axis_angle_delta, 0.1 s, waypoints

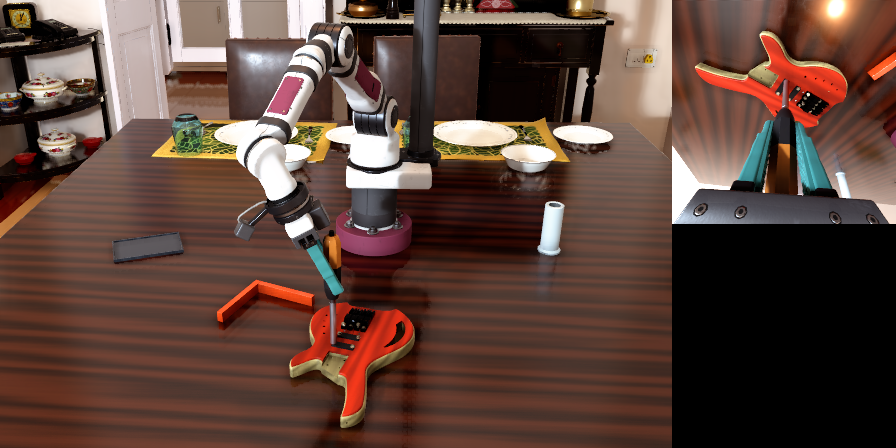R 450 -61 907, -8 42 -90, -98 -18 0, 27. Camera 1430 4 1467, -90 -6 -42, -6 100 -1

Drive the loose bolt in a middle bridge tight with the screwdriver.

position: 0.0 0.0 0.2; rotation: -0.12 -0.24 0.96 0.7; gripper: 1.7
